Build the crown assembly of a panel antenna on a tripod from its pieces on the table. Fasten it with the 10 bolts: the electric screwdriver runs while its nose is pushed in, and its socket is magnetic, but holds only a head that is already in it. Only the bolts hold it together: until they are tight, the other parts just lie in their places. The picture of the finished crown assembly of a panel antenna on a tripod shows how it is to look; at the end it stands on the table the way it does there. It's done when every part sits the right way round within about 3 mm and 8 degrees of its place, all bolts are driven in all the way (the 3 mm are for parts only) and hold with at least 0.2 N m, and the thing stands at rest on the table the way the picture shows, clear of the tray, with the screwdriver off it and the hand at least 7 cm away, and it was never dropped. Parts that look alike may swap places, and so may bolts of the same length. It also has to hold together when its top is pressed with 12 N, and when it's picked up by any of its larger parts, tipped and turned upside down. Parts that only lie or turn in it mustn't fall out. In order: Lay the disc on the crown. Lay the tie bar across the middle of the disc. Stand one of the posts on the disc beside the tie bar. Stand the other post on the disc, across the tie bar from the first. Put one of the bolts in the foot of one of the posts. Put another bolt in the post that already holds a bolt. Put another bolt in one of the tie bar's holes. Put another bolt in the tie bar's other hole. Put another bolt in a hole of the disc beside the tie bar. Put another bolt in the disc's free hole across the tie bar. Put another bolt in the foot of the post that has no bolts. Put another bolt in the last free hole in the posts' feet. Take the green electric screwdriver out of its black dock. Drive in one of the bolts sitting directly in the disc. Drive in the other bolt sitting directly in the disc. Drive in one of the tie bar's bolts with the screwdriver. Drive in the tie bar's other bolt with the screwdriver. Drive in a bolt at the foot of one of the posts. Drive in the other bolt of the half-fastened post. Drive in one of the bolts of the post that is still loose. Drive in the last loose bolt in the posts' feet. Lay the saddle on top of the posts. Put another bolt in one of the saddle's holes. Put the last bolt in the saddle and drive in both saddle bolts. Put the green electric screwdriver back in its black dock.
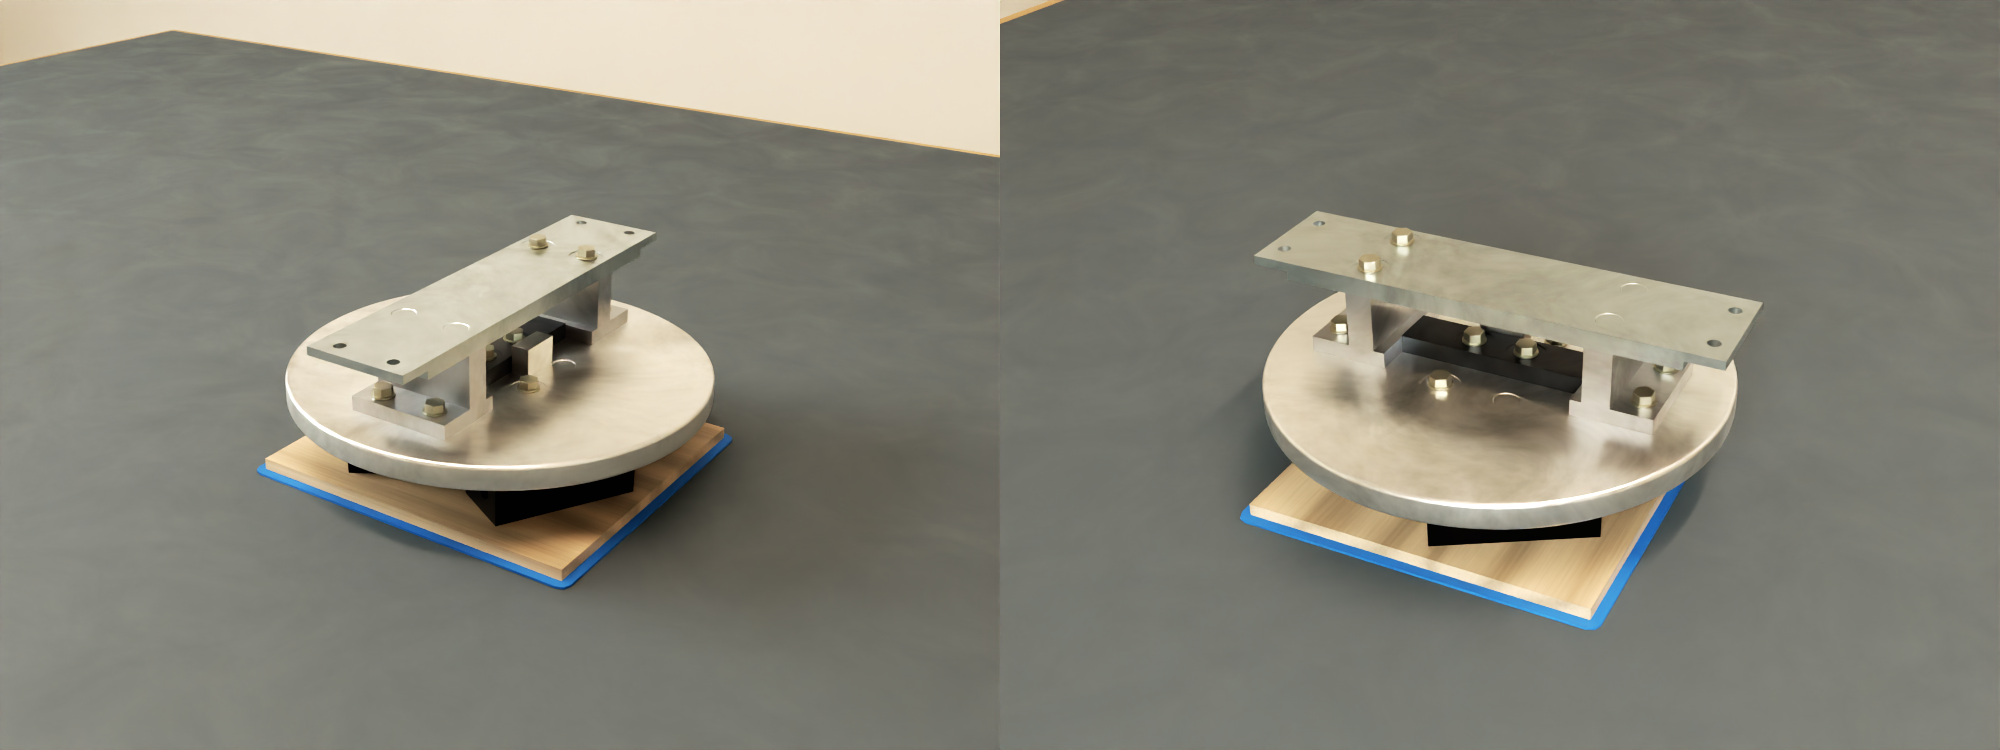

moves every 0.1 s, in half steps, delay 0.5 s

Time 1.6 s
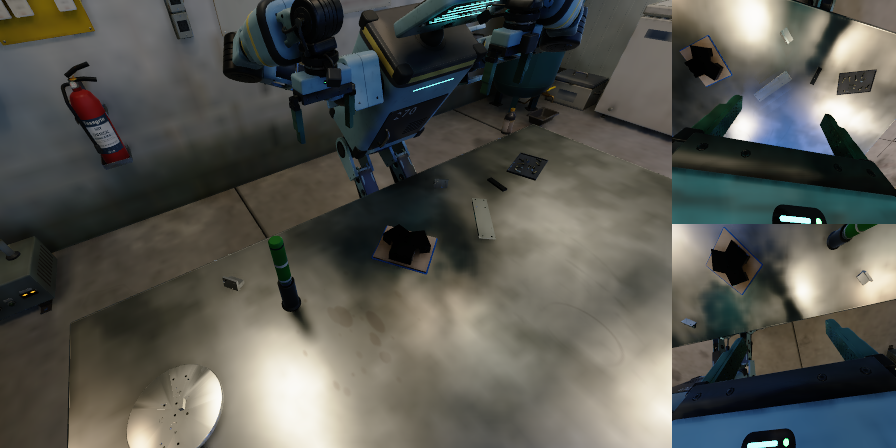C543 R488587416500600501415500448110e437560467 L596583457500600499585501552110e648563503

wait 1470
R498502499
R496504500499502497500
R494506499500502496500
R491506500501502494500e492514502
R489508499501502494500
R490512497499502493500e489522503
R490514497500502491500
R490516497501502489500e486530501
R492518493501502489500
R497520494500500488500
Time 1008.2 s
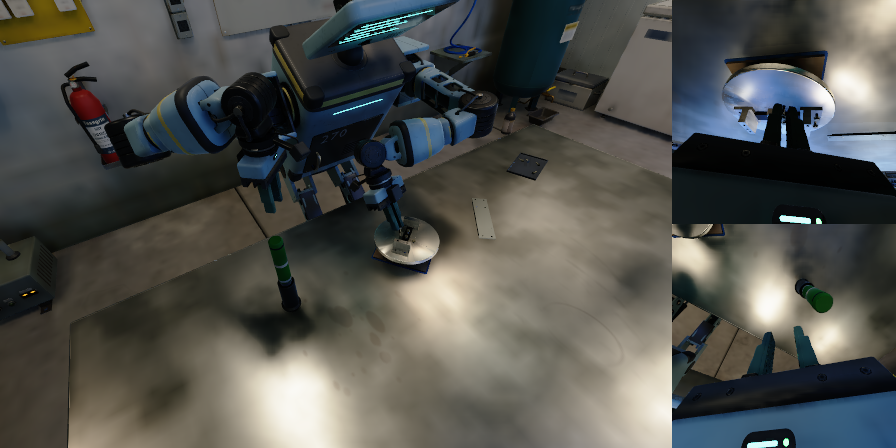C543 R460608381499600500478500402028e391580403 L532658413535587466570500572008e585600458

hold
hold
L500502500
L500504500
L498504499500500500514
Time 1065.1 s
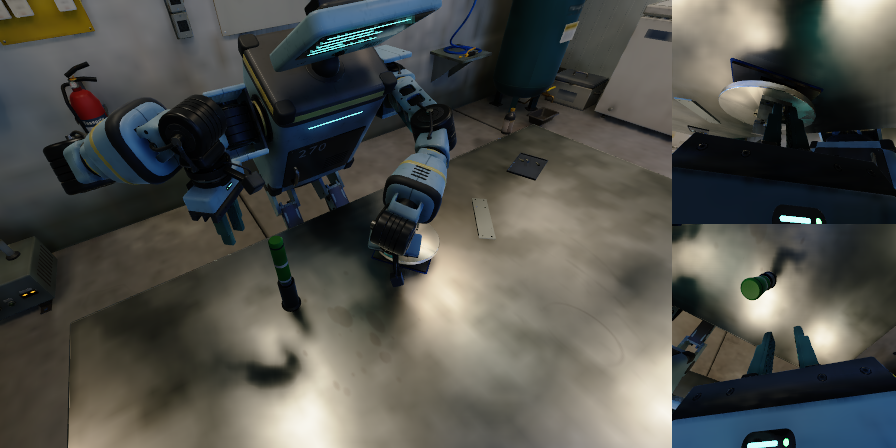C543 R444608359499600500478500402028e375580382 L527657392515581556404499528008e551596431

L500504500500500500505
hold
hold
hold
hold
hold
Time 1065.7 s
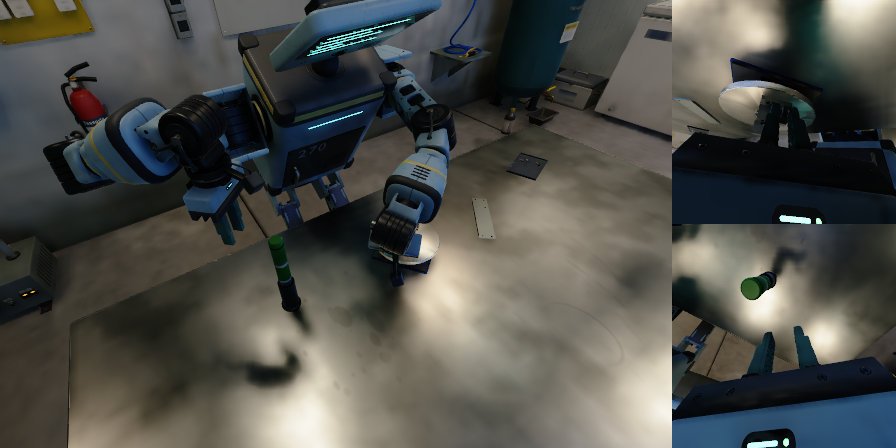C543 R444608359499600500478500402028e375580382 L527658392515581556404499528017e551596431

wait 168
L500498500
L500492500
L500486500
L503478502500498497500
L509470504500496497500
L522468514500488493500e528466509
L538470526499478487500e544452515
L555474540497470480500e561444525
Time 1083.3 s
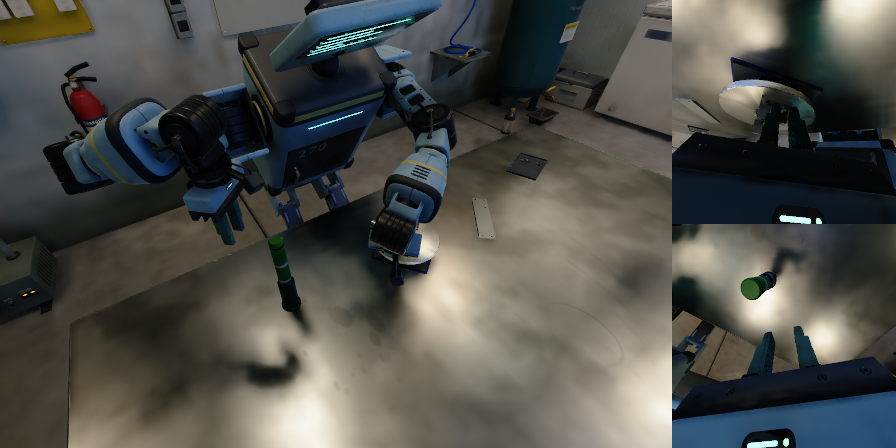C543 R444608359499600500478500402028e375580382 L527657392515581556404499528013e551596431

L568478553498462476500
L576488559499458472500
L579492558500456470500
L577490557500456470500e564464545
Re500502500 L577490557498456469500
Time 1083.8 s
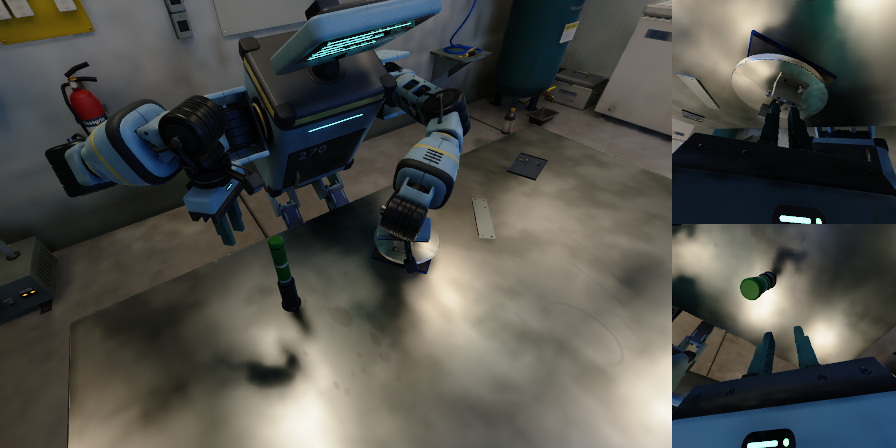C543 R444608359499600500479500402028e375581381 L534649396515581557402507516013e557588432

L579492558498458469500e555468550
L579494561500458470500
L579490558498458469500
L581498562499458467500e551488555
L584500562501458466500
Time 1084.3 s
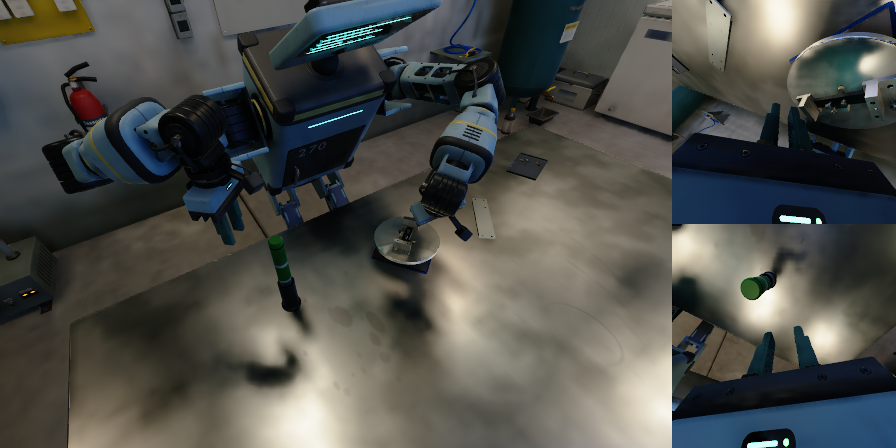C543 R444608359499600500478500402028e375579382 L552646411513578561407531480013e577577443

L582500561501458466500
L579500561501458466500
L577500561501460466500
L577502561501462466500e538506560
L579502561501460466500
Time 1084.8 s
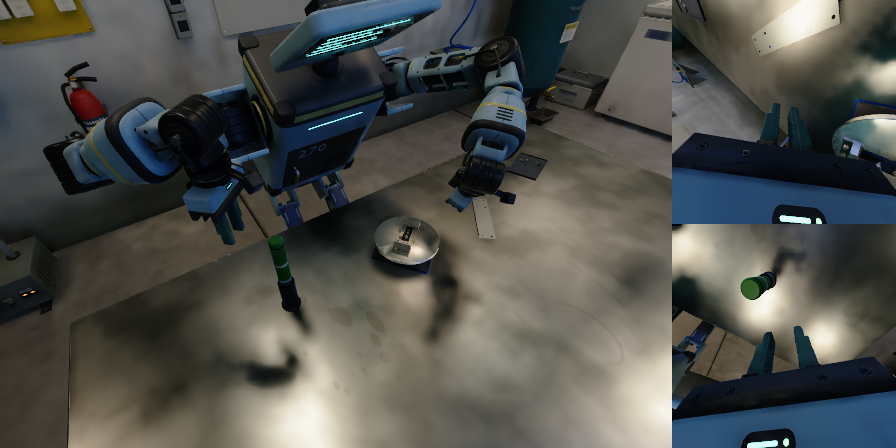C543 R444608359499600500478500402028e375580382 L577645429510575565439556444013e592570459

L581504562501460466500e538520563
L581504562502462464500
L580508564503462462500e527520557
L578508560503462462500e524526558
L576508559502462464500
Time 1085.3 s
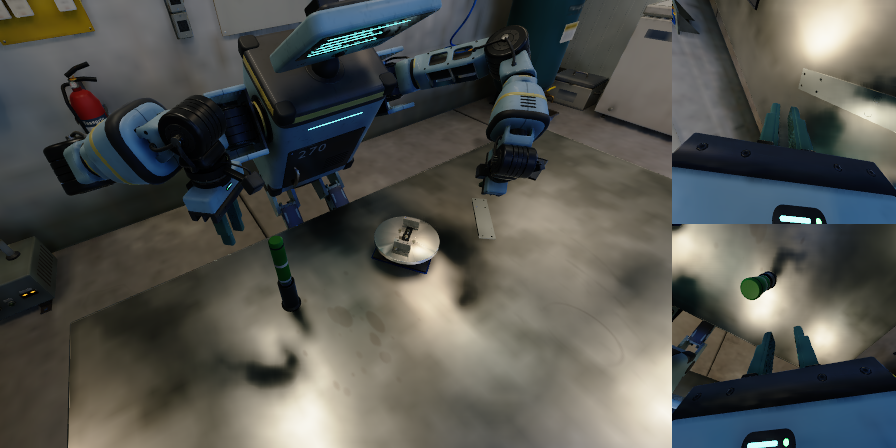C543 R444608359499600500479500402028e375580382 L598645446508572569486569429013e602568474

L575510560502464464500e516520549
L575512560501464461500e516526546
L578516560502464460500
L578516560504464461500e509526534
L578516560503464462500
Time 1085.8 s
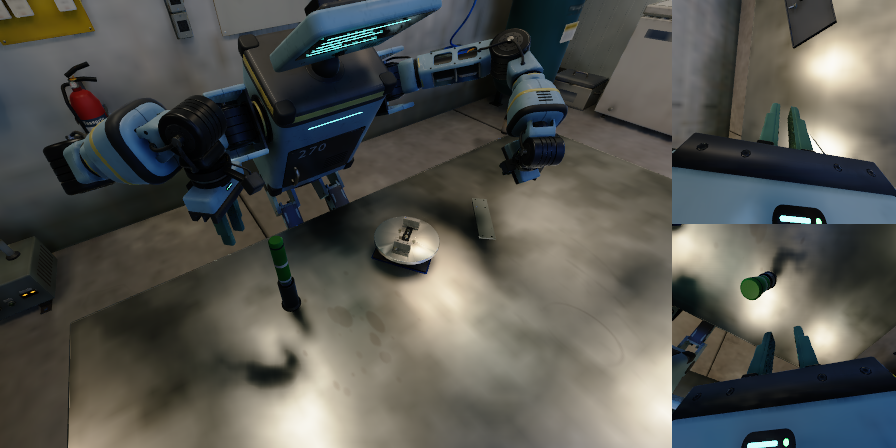C543 R444608359499600500478500402028e375580382 L620647463506569572536566434013e611574491

L580518559501464461500e507528525
L582520561502466460500e506536522
Re500498500 L578518560504466461500
L574514555504468461500e504530505
Re499494502 L564518545502472464500
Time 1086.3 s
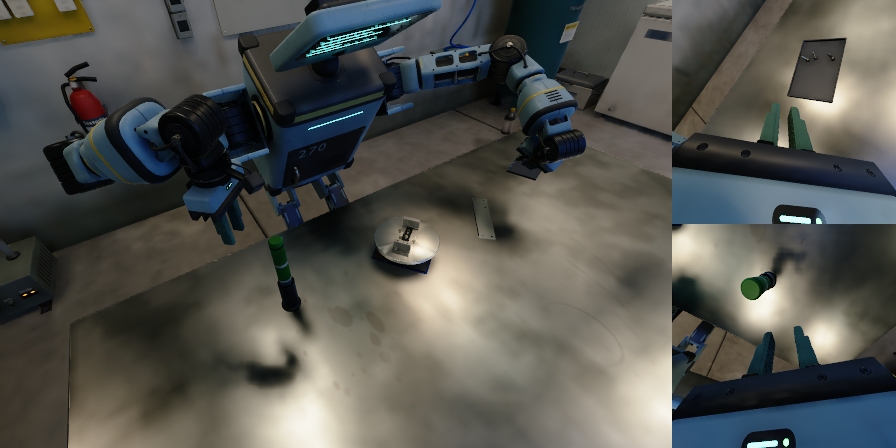C543 R444608359499600500478500402028e375580382 L641650480504566575577546456013e615581503

L553530539504478471500e502540494
Re499492502 L541526522501486478500
L524532518501492488500e498534489
Re497492500 L512522504499496494500
L501524506
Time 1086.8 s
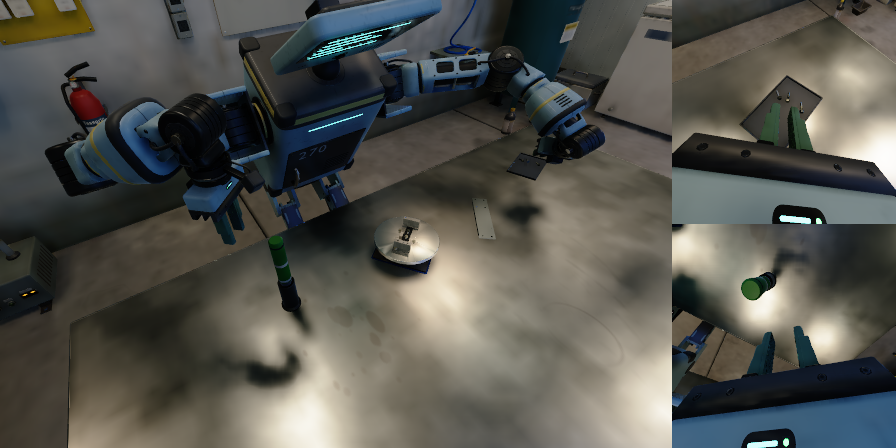C543 R444609359499600500478500402028e376581381 L662655496502562578598514486013e616588507

L501512498
hold
hold
hold
hold
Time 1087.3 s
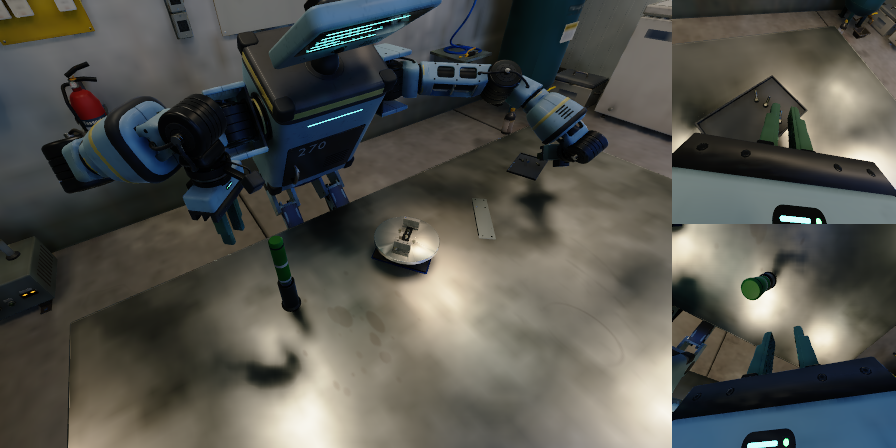C543 R444608359499600500479500402028e375579382 L670662502501561579600501498013e616597504

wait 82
L499502502
L498510503
L498518503
L496522502
L496522502
L499518502
L499512502
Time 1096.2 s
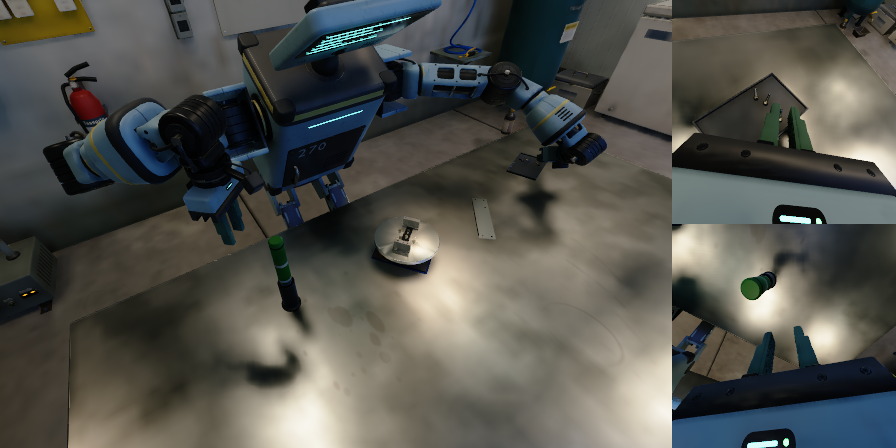C543 R444608359499600500478500402028e375580382 L670663502502561579600501497013e616598504

hold
hold
L500500500500500500487
hold
hold
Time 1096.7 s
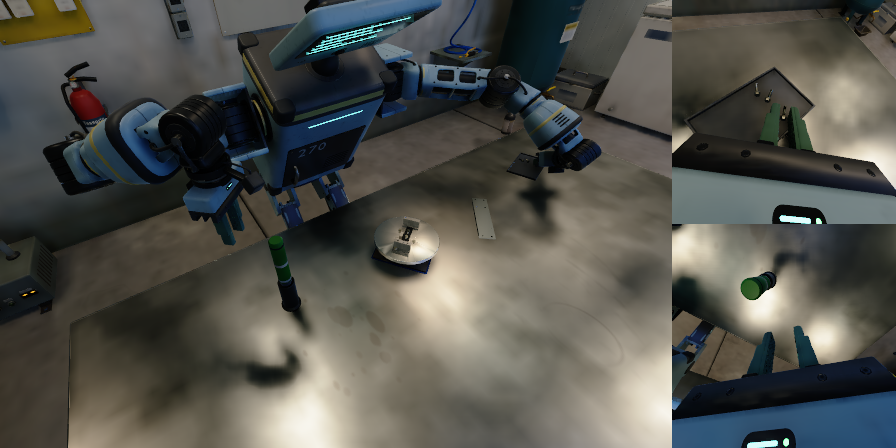C543 R444608359499600500478500402028e375580382 L669668502502561579600501497013e616601503

hold
hold
hold
hold
hold
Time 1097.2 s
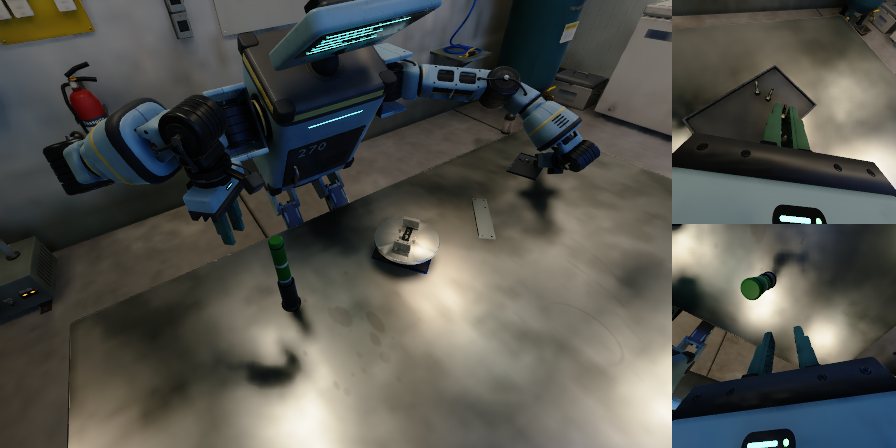C543 R444608359499600500478500402028e375580382 L669669502502561579600501497008e616601503

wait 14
L500496500
L500490500
L498480499500502500500
L492470494499504504500
L479462487499508512500
L465462474499516519500
L448466459497524528500
L433472446496530536500
L425478440495534541500
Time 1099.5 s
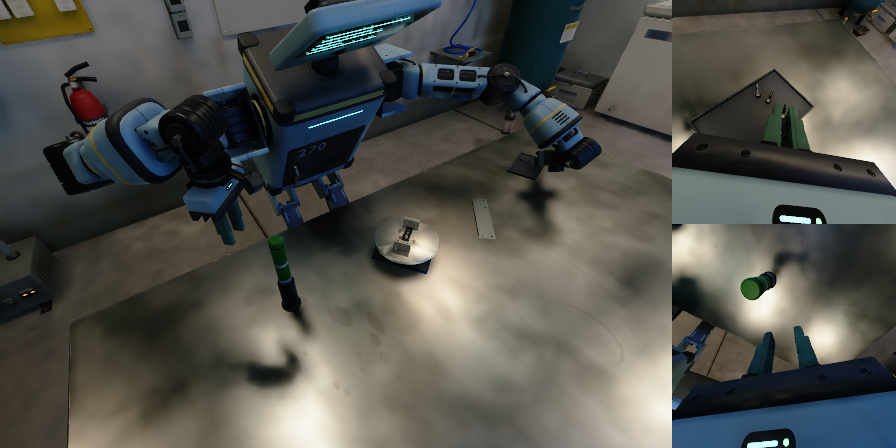C543 R444608359499600500478500402028e375580382 L669666502502561579600501496008e616599504

L423480439496538542500
L423480439496540542500
L423480436496540542500
L421478435496540542500e497478470
Re500500500 L420478436498540540500
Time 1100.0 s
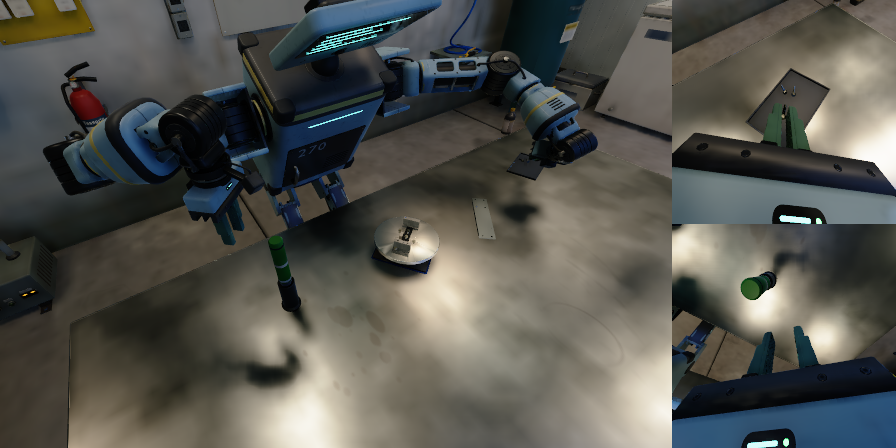C543 R444608359499600500478500402028e375580382 L656657492504564576594524475008e616592510

L420480436496540539500e493476462
Re503506500 L419480435498542540500
L419478431496542539500e488472449
L419486438499544539500e484470444
Re499496502 L421480432497544538500
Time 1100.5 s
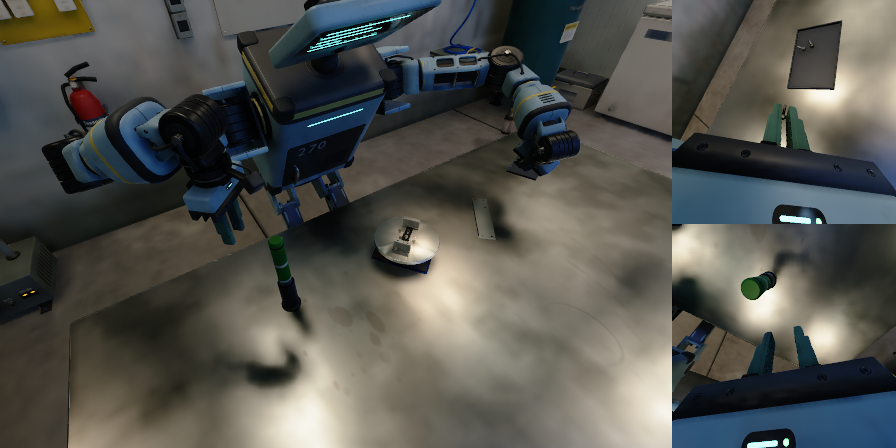C543 R444608359499600500478500402028e375579382 L637651476507569573566552445008e616588507

L420488433500544537500e476472435
L421490432498544536500
L421490435498546536500e473488438
L423488436498546536500e467474436
L422492437499546534500
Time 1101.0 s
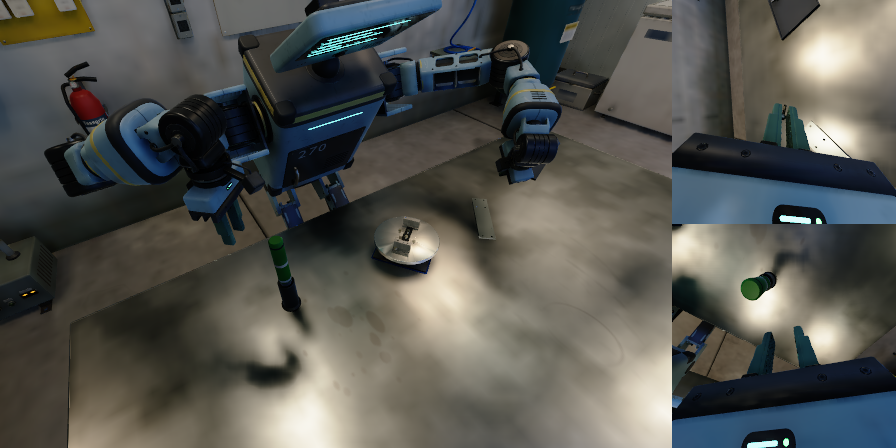C543 R444608359499600500479500402028e375581381 L613646457510574567511566426008e613581495

L420494436499546532500e460492436
Re501506498 L419494435501548533500e451486434
L420490433501548533500
L423492433499548532500e452498440
L425504437500550530500e447502441
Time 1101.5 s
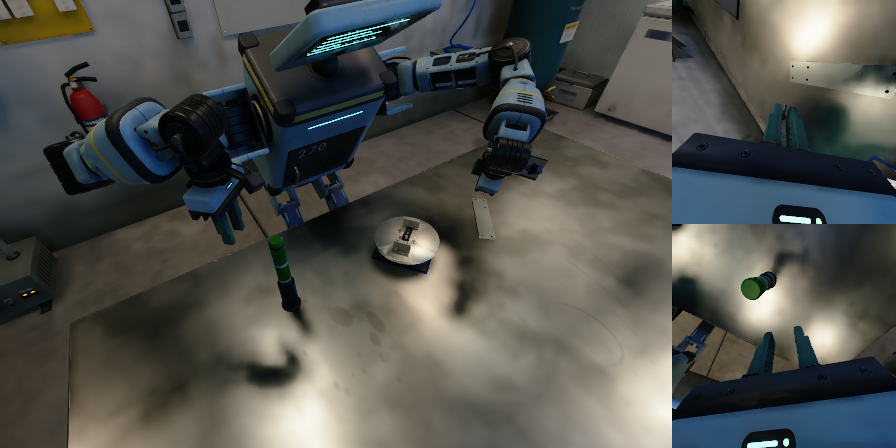C543 R444608359499600500478500402028e375580382 L593643440512577562462561431008e606575477

L423504436500550530500e437496441
L422504437501550528500
L423500436501550528500
L423500436501550528500e429504448
L422500437503552527500
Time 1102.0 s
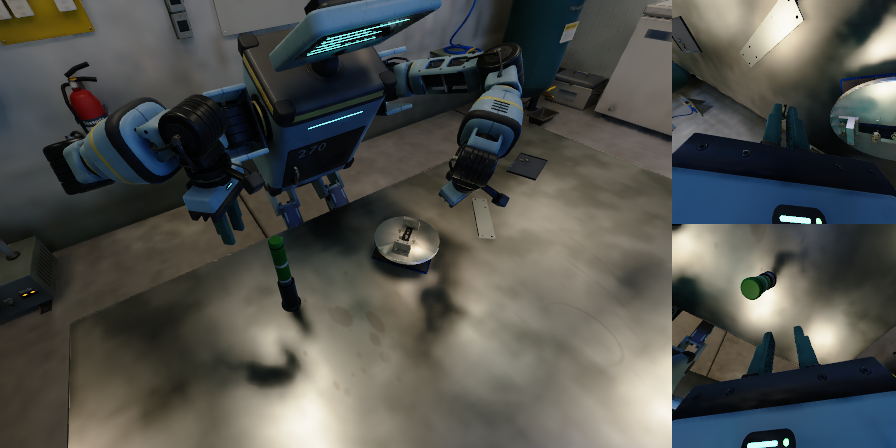C543 R444608359499600500478500402028e375580382 L571641422515581557419543459008e593574459

L425504440502550524500
L434516449502542521500
L451522459501532516500
L469534472500522510500
L483540483499512504500
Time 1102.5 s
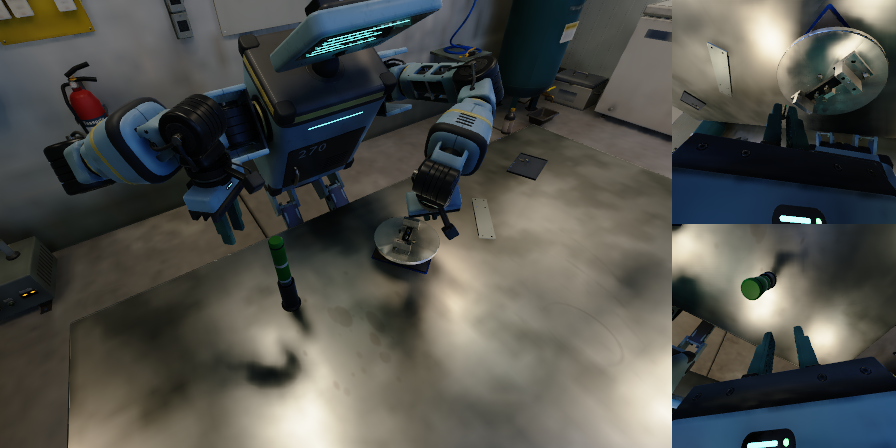C543 R444607359499600500478500402028e375580382 L547641403518585549402516509008e575575443

L493542492
L500536497
L503524500
L502514501
hold
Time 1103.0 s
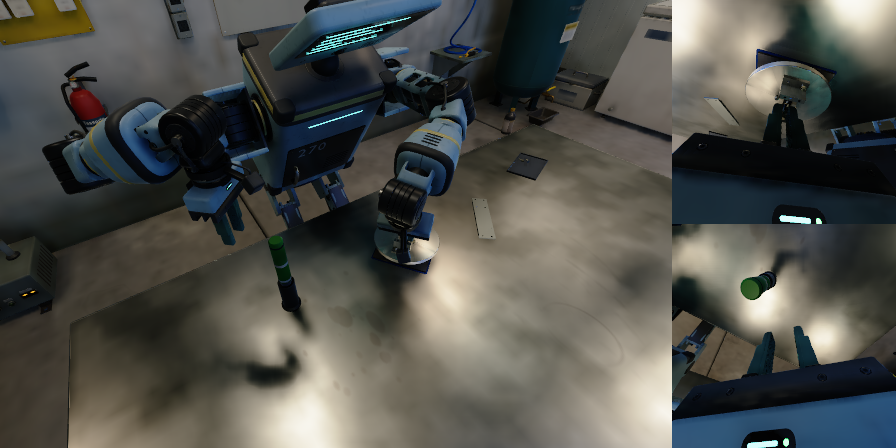C543 R444608359499600500478500402028e375579382 L533647391520587545408501540008e559582434

hold
hold
hold
hold
hold
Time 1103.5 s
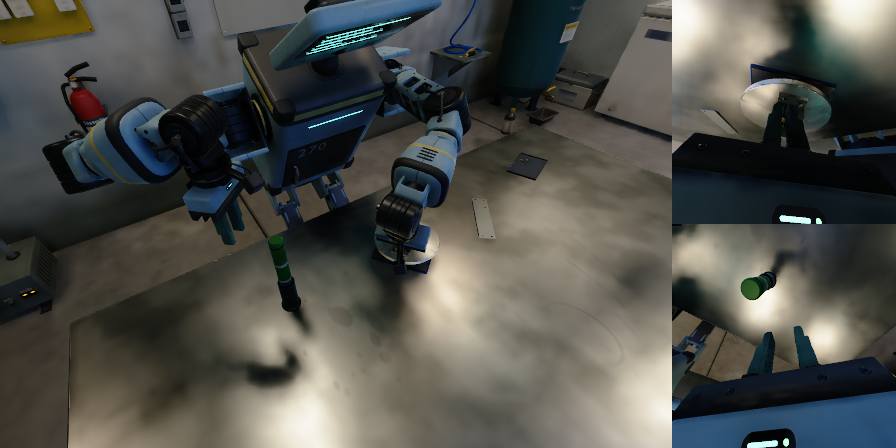C543 R444608359499600500479500402028e375579382 L533654391520587545409500540008e557587433

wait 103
L501502498500500497500
L501506498497500488500
L500510497495500486500
L500510497498500493500
L500508500
L500508500
L500506500
L503504500
hold
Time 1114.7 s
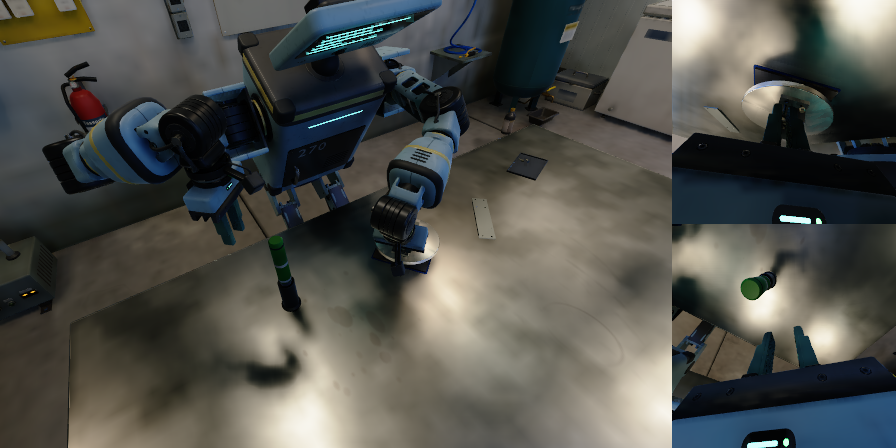C543 R444608359499600500478500402028e375579382 L533655390525587543409506540008e556587432

L503500502e500492500
L500500503
L499500502
hold
L496500499
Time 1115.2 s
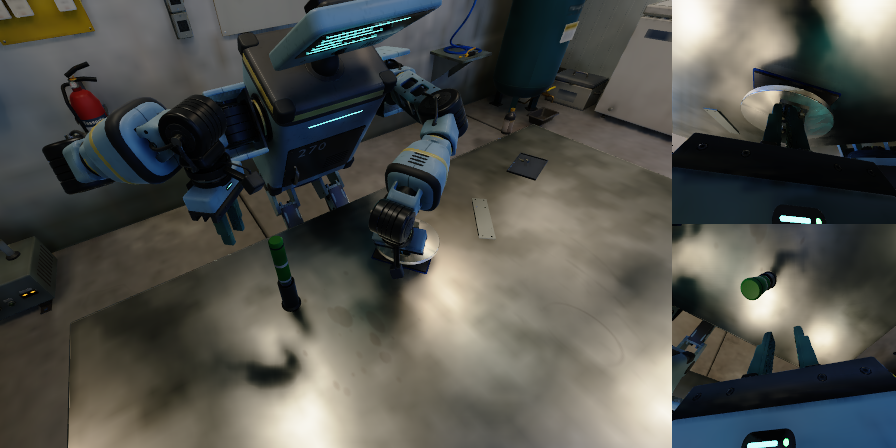C543 R444608359499600500478500402028e375579382 L533657390526586543409508540008e555588432

L497500498
L500500497
L502500497
L501502498
L500502500
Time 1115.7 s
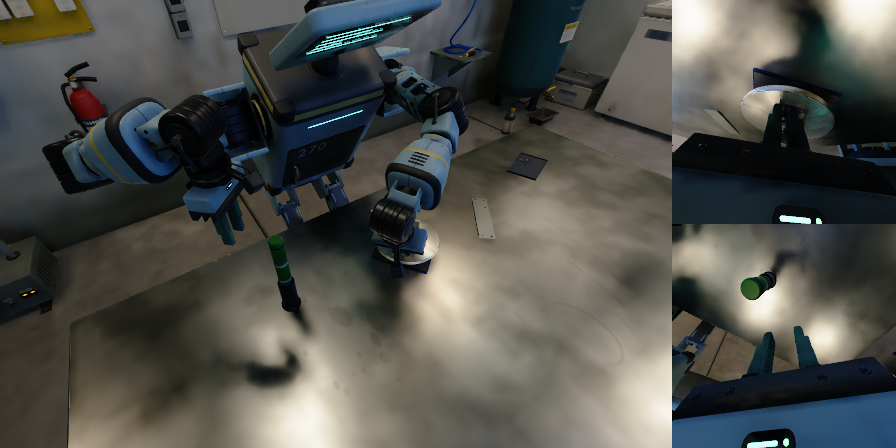C543 R444608359499600500479500402028e375579382 L533657390526587543409508540008e555587432

hold
hold
hold
L500500500
hold
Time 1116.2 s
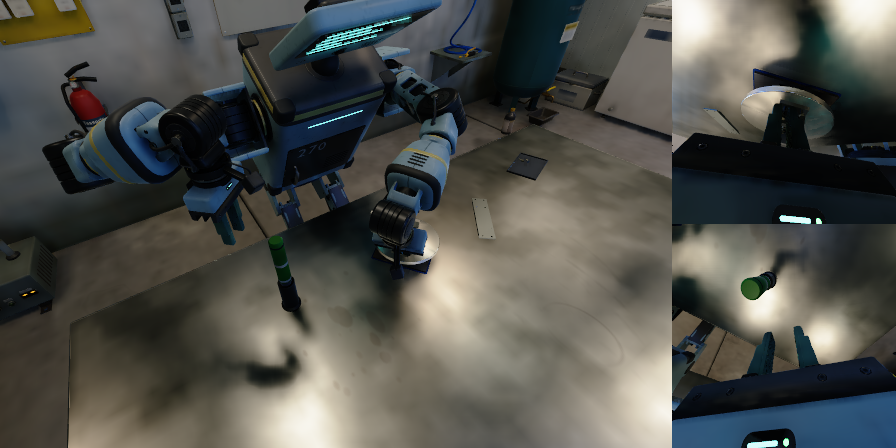C543 R444608359499600500479500402028e375579382 L533657390526586543409508540008e554588432

hold
L502502501
L502504501500500500514
L500502500500500500505
L500500500
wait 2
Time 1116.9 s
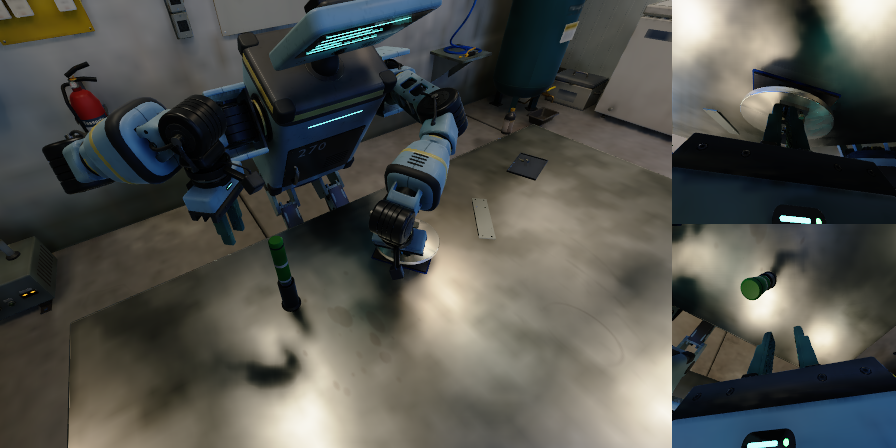C543 R444608359499600500478500402028e375579382 L533657390526586543409508540008e555588432

hold
hold
hold
hold
hold
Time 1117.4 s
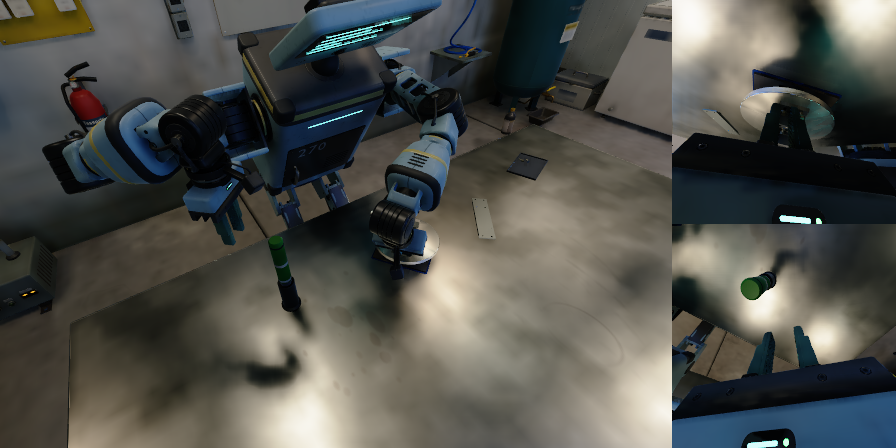C543 R444608359499600500478500402028e375579382 L533658390526587543409508540013e555588432

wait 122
R512496504 L500494500
R528494509500500500520 L502486501
R551494512 L508476509499500502500
R569498518 L517466517498500503500
R564510517 L528456526495500504500
R548526513 L538446536492500504500
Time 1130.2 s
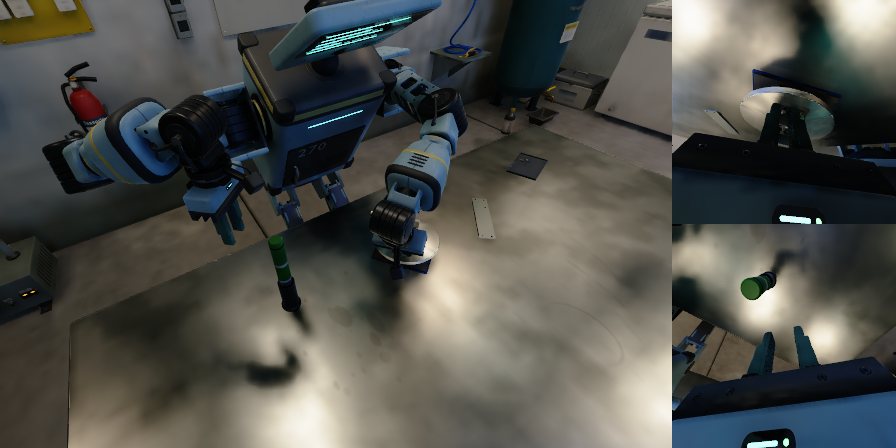C543 R445608359499600500478500402028e375579382 L533658390526586543409508540013e555588432

R525528506 L547444544492500504500
R509524504 L552444551492500507500
R502514501 L555446553491500508500
L555446553490502507500e571454572
Re499498502 L555450553491502506500
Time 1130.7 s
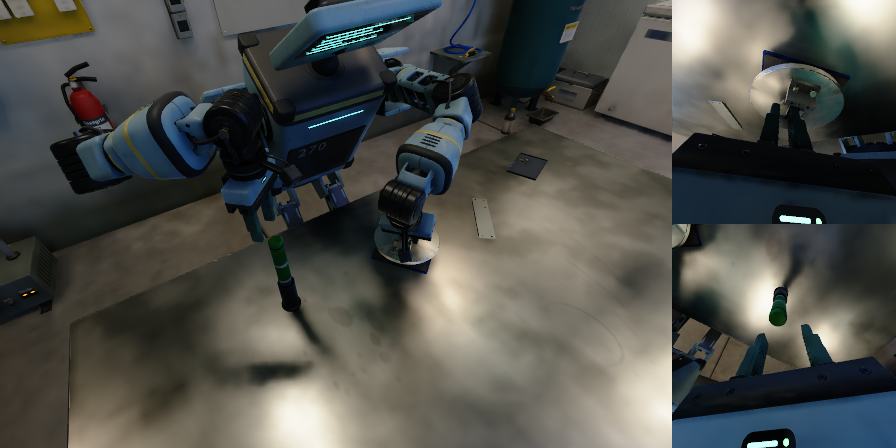C543 R458608363499600500479500402048e385575376 L537650394525588541409507540013e562581435

L558452556491500506500
L560454557490500507500
L563460559491500508500
L562460561490500507500
L563460563490502507500
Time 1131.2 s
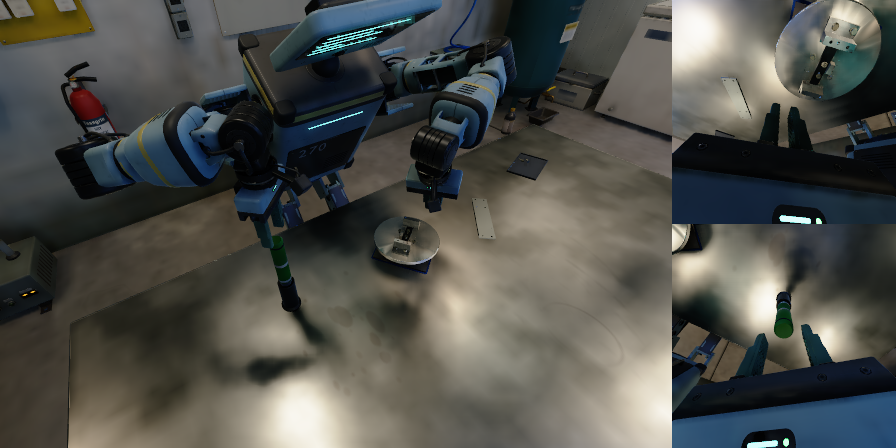C543 R461613364499600500479500402048e387577375 L551635407520593532409506540013e584568452

L566462566490502507500
L567464567490500507500
L566470566490500507500e529516609
L565474563490502507500
L567476564490502507500
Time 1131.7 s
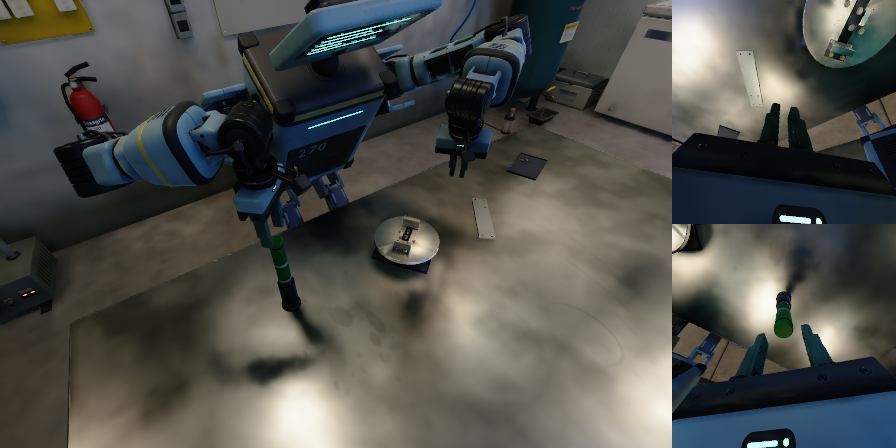C543 R461613364499600500479500402048e387576375 L567623423514597522409504540013e601562477

L567476564487500508500e515550598
L560480557490500507500
L552484548492500504500
L535488533495502504500
L522492521496500502500e502522524
